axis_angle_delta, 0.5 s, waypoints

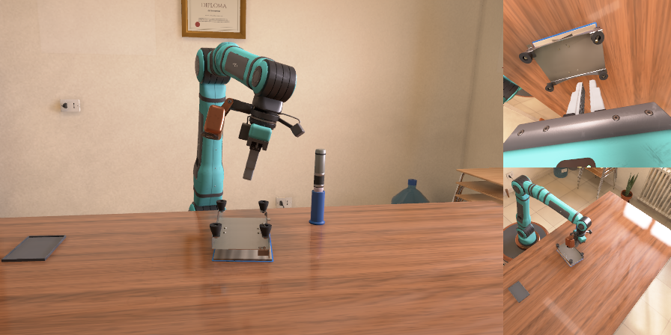R 652 -233 201, -16 -19 -97, 79 -61 -1, 11. Base. Camera 1427 -802 418, -78 58 -21, 59 80 2

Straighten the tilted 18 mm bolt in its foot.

position: 4.5 0.5 -6.4; rotation: 0.18 -0.29 -0.94 40.0
base: 0.0 0.0 0.0
